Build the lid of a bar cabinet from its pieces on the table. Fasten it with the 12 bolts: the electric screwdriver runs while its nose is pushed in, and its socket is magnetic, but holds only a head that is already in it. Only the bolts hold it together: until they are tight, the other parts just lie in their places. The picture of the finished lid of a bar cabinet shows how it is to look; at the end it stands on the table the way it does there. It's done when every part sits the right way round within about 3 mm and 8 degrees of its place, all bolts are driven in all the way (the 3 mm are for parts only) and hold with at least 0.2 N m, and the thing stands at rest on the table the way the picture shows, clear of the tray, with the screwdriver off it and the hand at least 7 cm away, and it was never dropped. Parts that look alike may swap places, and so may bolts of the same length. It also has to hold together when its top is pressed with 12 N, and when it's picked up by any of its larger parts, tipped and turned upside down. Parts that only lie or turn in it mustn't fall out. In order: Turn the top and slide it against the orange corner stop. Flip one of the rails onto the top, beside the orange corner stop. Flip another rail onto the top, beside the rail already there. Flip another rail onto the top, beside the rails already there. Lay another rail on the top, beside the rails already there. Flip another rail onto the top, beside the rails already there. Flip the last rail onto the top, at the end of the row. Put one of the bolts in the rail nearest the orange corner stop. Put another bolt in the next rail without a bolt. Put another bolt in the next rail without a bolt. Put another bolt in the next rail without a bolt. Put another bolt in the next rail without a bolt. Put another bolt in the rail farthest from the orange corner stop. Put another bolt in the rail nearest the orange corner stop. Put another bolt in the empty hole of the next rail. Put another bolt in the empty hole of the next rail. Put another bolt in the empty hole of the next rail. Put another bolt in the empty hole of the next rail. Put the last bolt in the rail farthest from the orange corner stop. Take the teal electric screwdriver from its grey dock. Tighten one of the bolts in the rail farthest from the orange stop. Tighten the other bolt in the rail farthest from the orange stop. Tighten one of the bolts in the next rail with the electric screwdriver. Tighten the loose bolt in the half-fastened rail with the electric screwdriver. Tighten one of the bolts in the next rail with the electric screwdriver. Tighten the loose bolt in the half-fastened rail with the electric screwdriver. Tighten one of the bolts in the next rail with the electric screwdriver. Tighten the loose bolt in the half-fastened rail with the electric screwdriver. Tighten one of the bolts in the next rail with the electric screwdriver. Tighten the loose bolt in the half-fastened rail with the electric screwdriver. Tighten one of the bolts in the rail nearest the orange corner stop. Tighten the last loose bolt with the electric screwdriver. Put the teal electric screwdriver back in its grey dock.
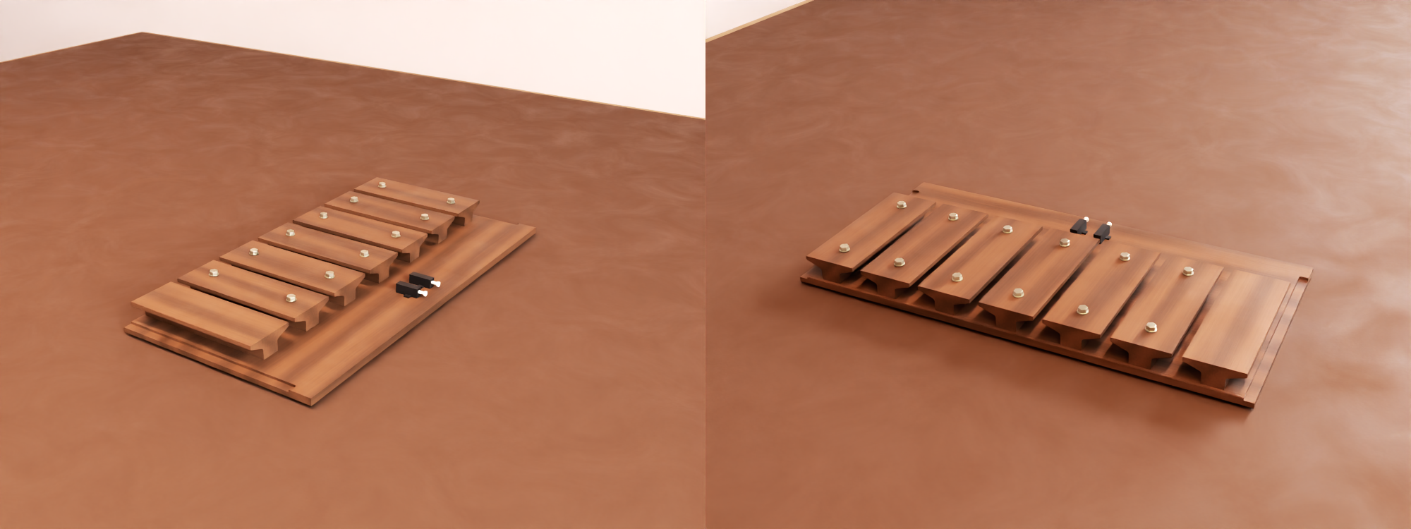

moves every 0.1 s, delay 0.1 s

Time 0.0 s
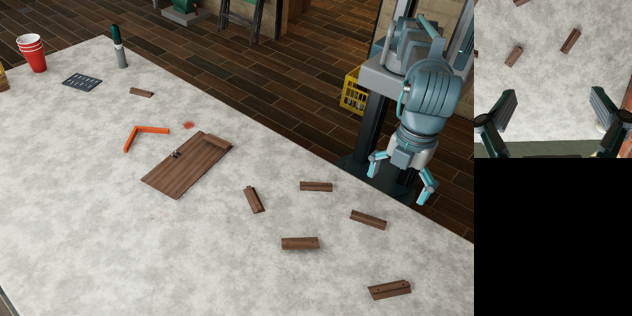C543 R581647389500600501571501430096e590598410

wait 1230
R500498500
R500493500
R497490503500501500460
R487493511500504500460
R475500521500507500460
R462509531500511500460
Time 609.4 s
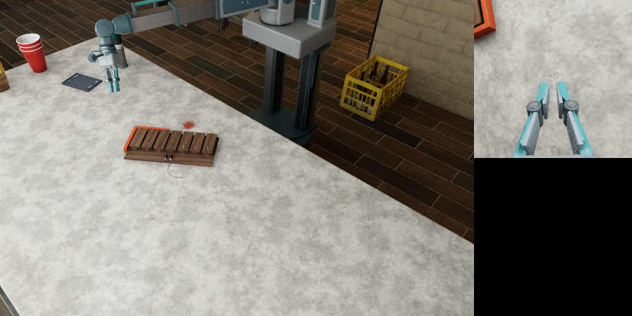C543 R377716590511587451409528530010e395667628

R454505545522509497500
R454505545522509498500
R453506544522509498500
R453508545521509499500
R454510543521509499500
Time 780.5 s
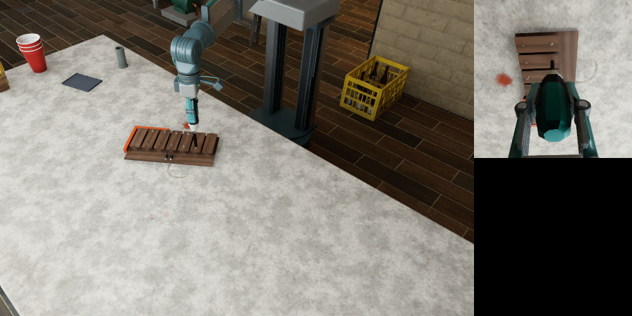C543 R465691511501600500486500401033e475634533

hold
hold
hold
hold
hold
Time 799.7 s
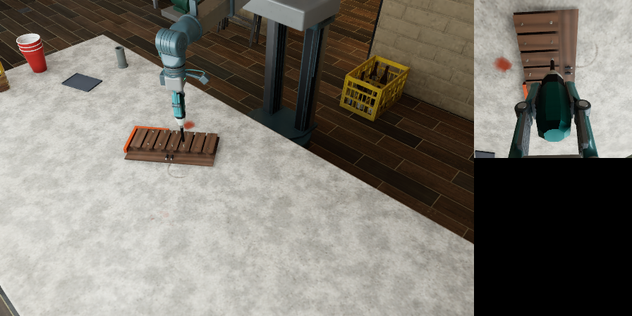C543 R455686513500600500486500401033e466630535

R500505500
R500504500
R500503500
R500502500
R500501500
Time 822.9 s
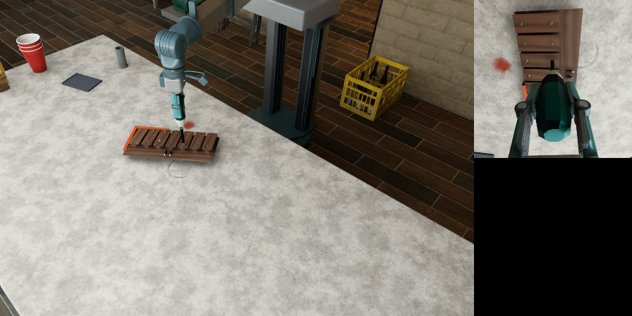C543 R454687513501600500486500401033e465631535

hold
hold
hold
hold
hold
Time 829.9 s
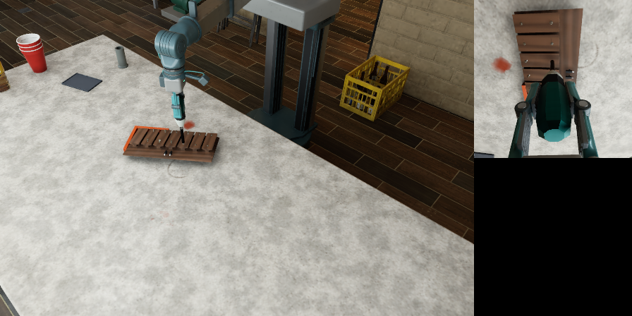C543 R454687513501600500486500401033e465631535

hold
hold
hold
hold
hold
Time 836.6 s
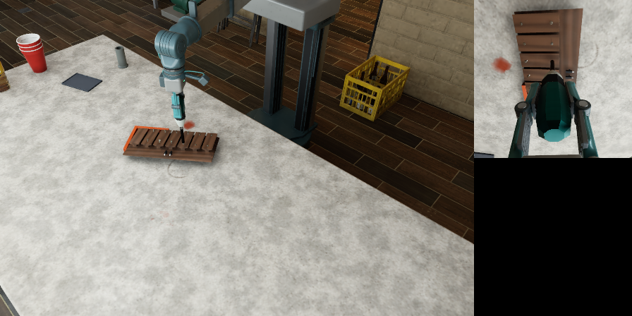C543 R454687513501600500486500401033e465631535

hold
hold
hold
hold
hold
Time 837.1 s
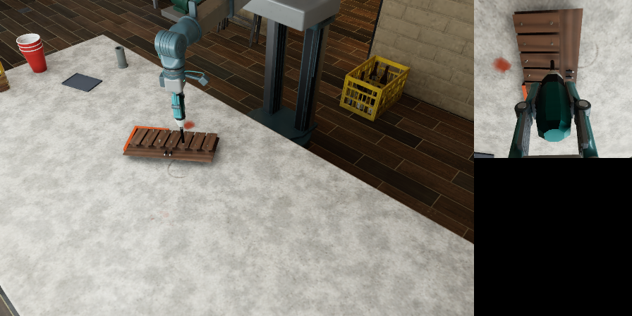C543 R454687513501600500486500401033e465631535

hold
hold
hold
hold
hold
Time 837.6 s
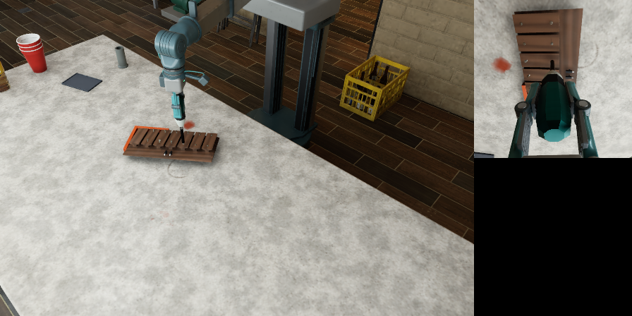C543 R454687513501600500486500401033e465631535

hold
hold
hold
hold
hold
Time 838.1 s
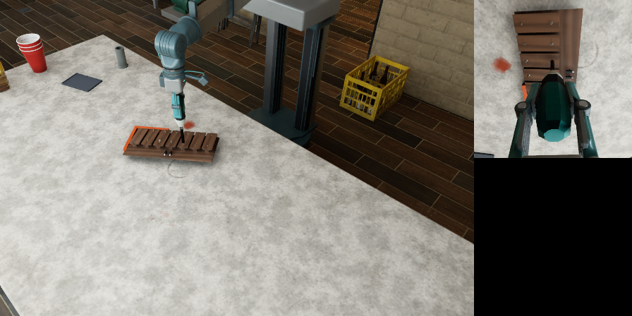C543 R454687513501600500486500401033e465631535

hold
hold
hold
hold
hold
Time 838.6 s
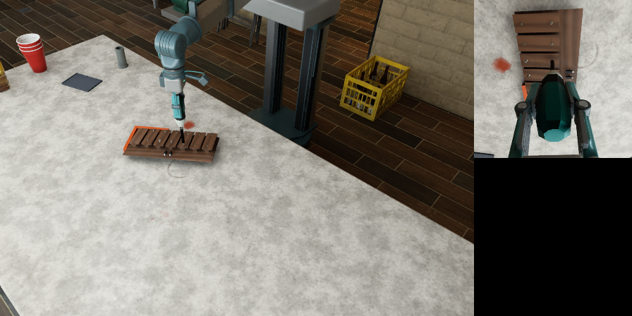C543 R454687513501600500486500401033e465631535

hold
hold
hold
hold
hold
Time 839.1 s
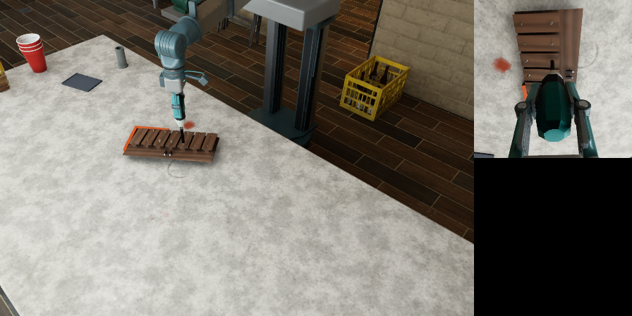C543 R454687513501600500486500401033e465631535

hold
hold
hold
hold
hold
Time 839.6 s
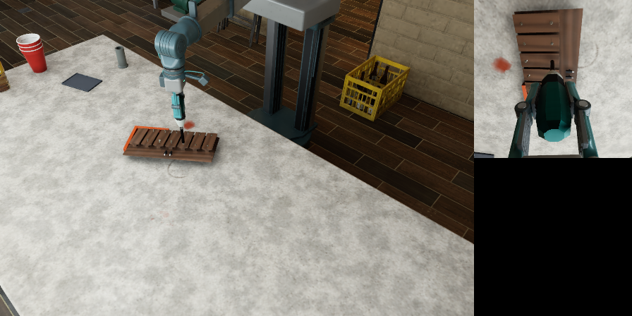C543 R454687513501600500486500401033e465631535

hold
hold
hold
hold
hold
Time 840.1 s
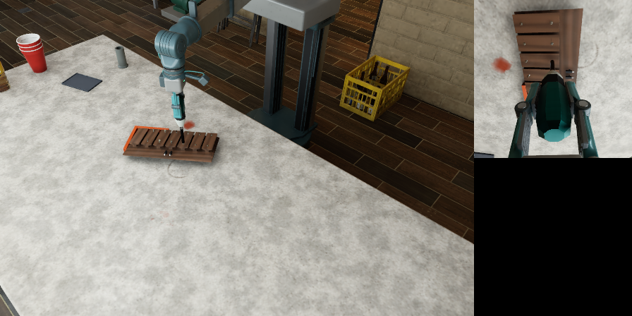C543 R454687513501600500486500401033e465631535

hold
hold
hold
hold
hold
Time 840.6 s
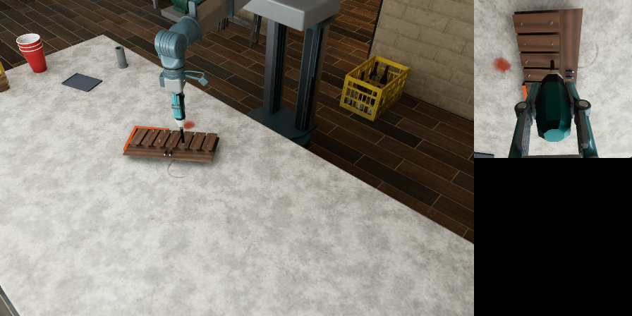C543 R454687513501600500486500401033e465631535

hold
hold
hold
hold
hold
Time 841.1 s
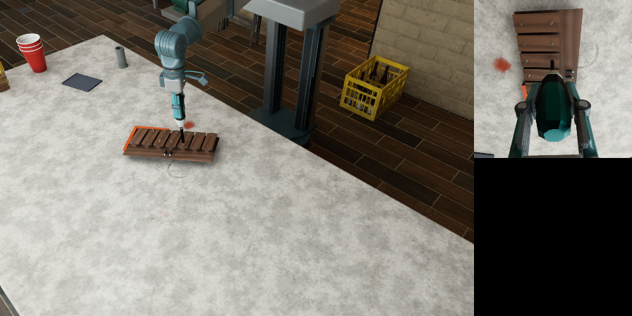C543 R454687513501600500486500401033e465631535

hold
hold
hold
hold
hold
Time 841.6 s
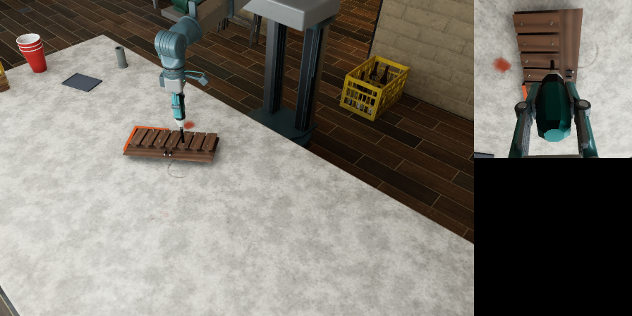C543 R454687513501600500486500401033e465631535

hold
hold
hold
hold
hold
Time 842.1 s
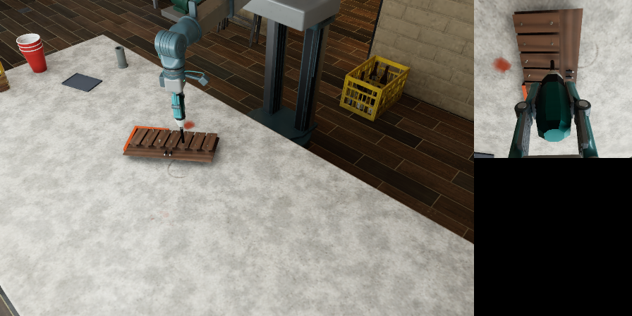C543 R454687513501600500486500401033e465631535

hold
hold
hold
hold
hold
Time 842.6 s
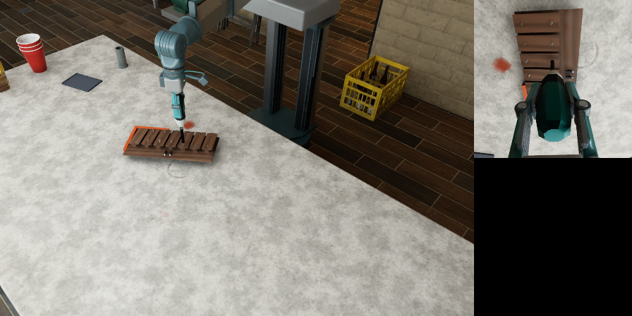C543 R454687513501600500486500401033e465631535

hold
hold
hold
hold
hold
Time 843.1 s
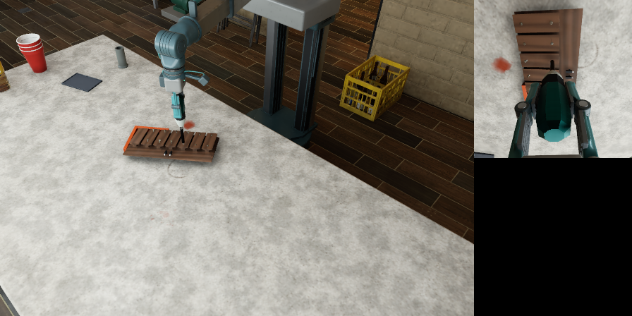C543 R454687513501600500486500401033e465631535

hold
hold
hold
hold
hold
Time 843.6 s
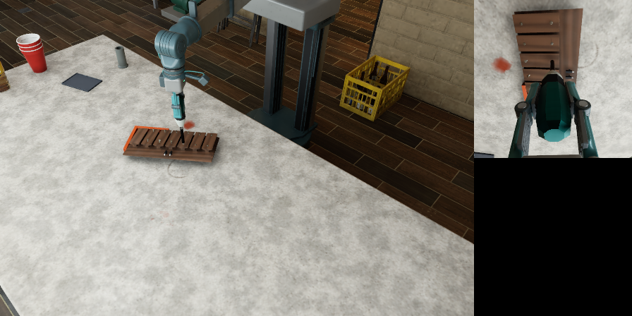C543 R454687513501600500486500401033e465631535

hold
hold
hold
hold
hold
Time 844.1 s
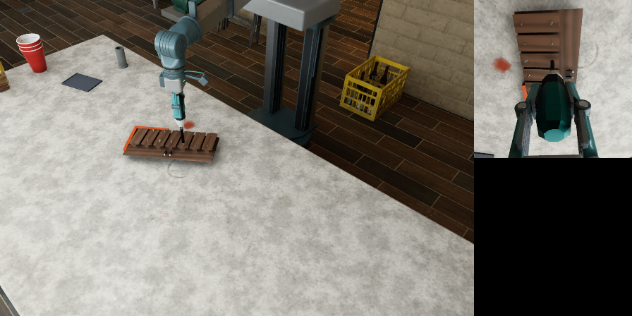C543 R454687513501600500486500401033e465631535

hold
hold
hold
hold
hold
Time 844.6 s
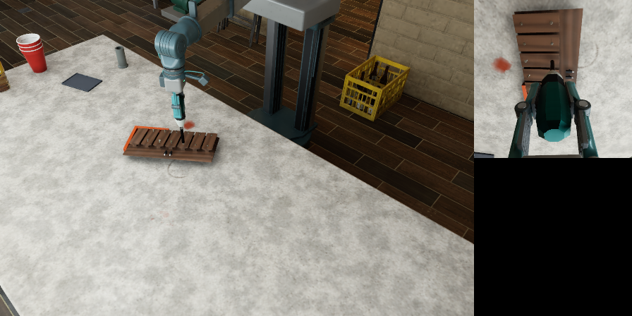C543 R454687513501600500486500401033e465631535

hold
hold
hold
hold
hold
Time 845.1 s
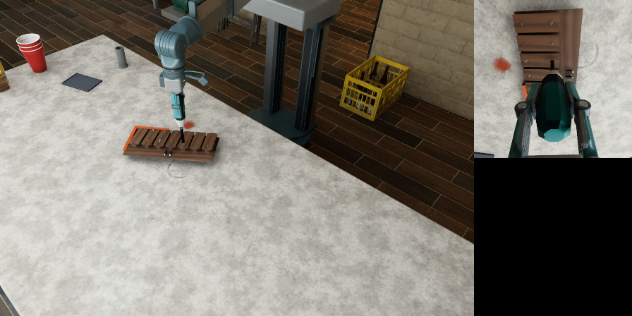C543 R454687513501600500486500401033e465631535

hold
hold
hold
hold
hold
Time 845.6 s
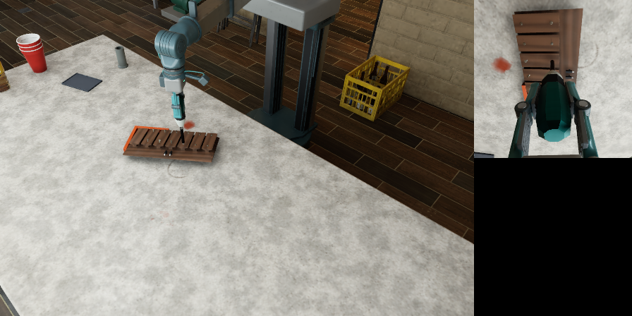C543 R454687513501600500486500401033e465631535

hold
hold
hold
hold
hold
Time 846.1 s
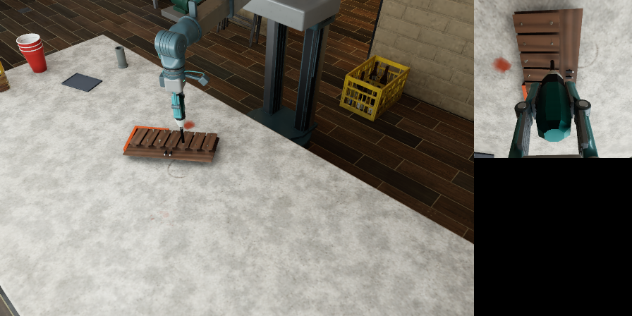C543 R454687513501600500486500401033e465631535

hold
hold
hold
hold
hold
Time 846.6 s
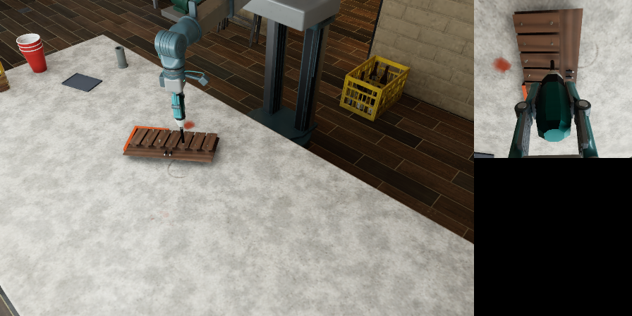C543 R454687513501600500486500401033e465631535

hold
hold
hold
hold
hold
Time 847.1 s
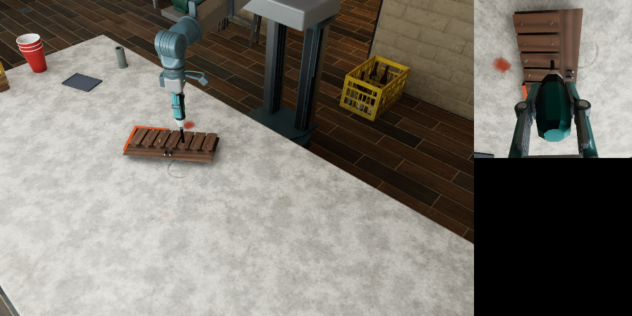C543 R454687513501600500486500401033e465631535

hold
hold
hold
hold
hold
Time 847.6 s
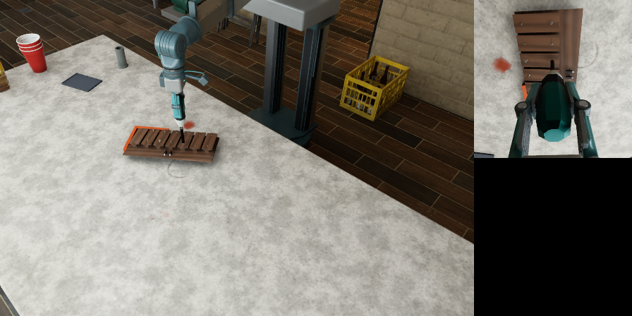C543 R454687513501600500486500401033e465631535

hold
hold
hold
hold
hold
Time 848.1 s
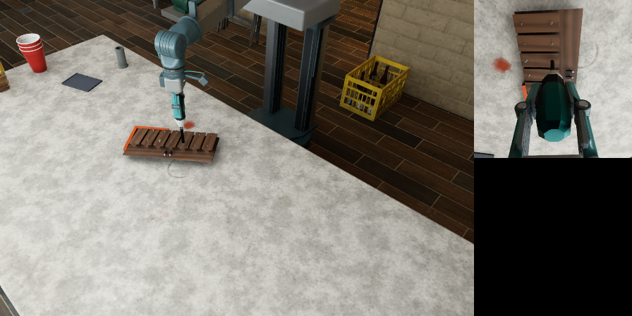C543 R454687513501600500486500401033e465631535

hold
hold
hold
hold
hold
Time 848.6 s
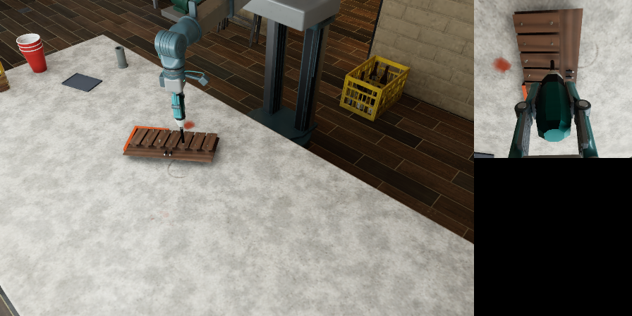C543 R454687513501600500486500401033e465631535

hold
hold
hold
hold
hold
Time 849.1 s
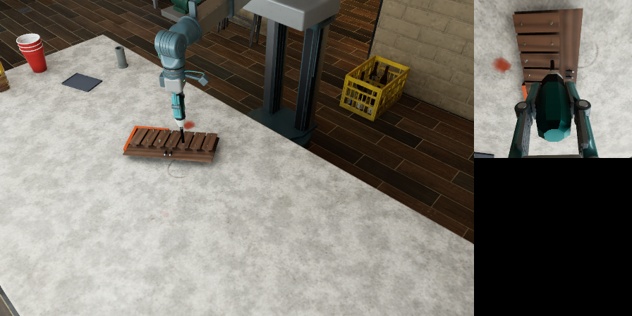C543 R454687513501600500486500401033e465631535

hold
hold
hold
hold
hold
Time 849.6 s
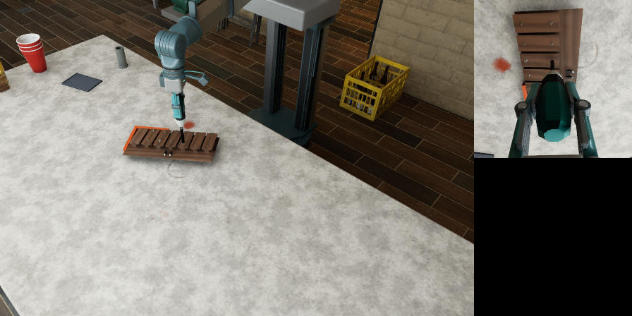C543 R454687513501600500486500401033e465631535

hold
hold
hold
hold
hold
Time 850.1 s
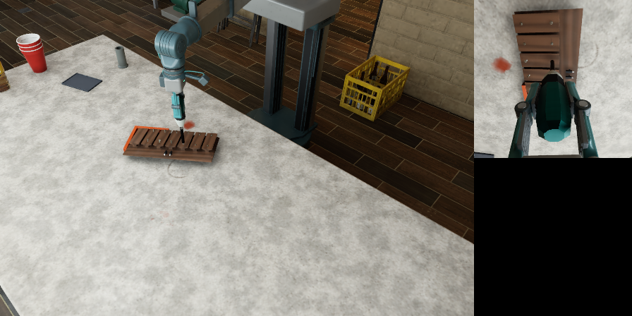C543 R454687513501600500486500401033e465631535

hold
hold
hold
hold
hold
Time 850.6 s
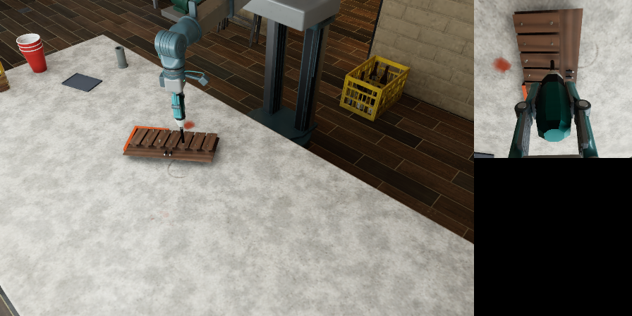C543 R454687513501600500486500401033e465631535

hold
hold
hold
hold
hold
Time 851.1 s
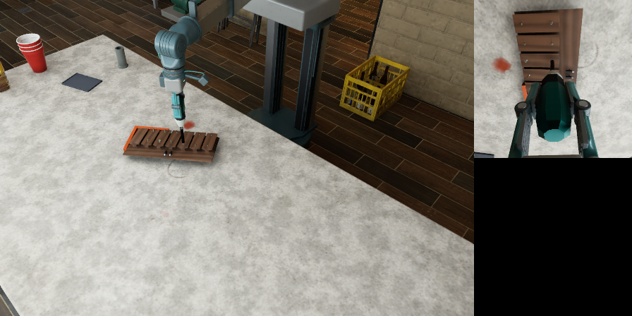C543 R454687513501600500486500401033e465631535

hold
hold
hold
hold
hold
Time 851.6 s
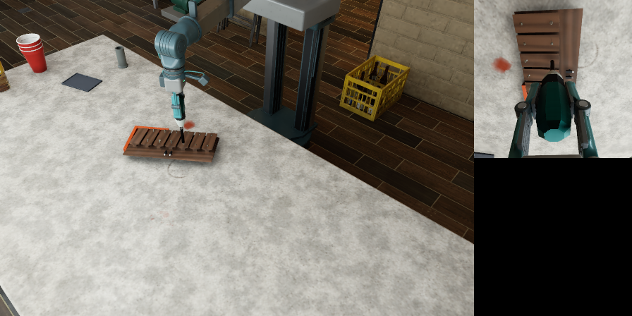C543 R454687513501600500486500401033e465631535

hold
hold
hold
hold
hold
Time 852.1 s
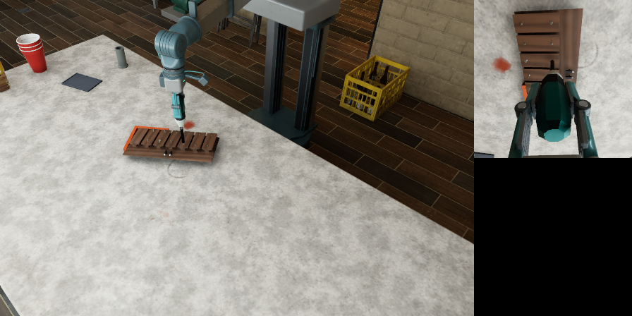C543 R454687513501600500486500401033e465631535

hold
hold
hold
hold
hold
